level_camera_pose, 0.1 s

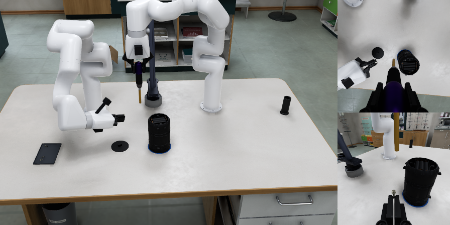R -225 946 1365, 80 29 53, 55 2 -83, 2. L -130 711 1420, 0 100 0, 99 0 17, 35. Camera 1119, 0 56 83, 100 0 0
R444736591580529553555502417002 L467678605500600500599500517035

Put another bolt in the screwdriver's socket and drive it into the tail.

R452735596582520554555500417000 L467677605500600500599500516000
